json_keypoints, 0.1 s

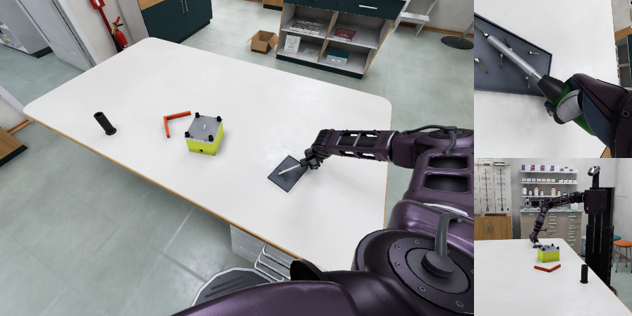R 424 -438 784, -36 -23 -90, 93 -13 -33, 0, tips 13 36 100, 18 40 104, 5 30 100, -10 38 102, -24 40 90. Base. Head -18 54. Camera 121 -27 1418, 56 -18 -81, -31 -95 0
{"arm": {"points": [466.4, -409.7, 892.7, 414.4, -436.5, 787.4, 433.1, -439.1, 780.8], "thumb": [13.5, 36.1, 99.8], "index": [17.7, 40.0, 104.3], "middle": [4.6, 29.6, 100.3], "ring": [-10.1, 38.2, 102.2], "little": [-23.5, 40.0, 90.3]}, "base": [0.0, 0.0, 0.000], "head": [-0.316, 0.941]}

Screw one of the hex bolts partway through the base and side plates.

{"arm": {"points": [466.7, -408.4, 893.7, 414.8, -435.0, 788.4, 433.5, -437.7, 781.7], "thumb": [15.6, 60.1, 87.9], "index": [13.7, 9.7, 82.2], "middle": [5.4, 25.8, 97.5], "ring": [-10.1, 38.8, 102.2], "little": [-24.5, 37.8, 89.7]}, "base": [0.0, -0.1, 0.000]}
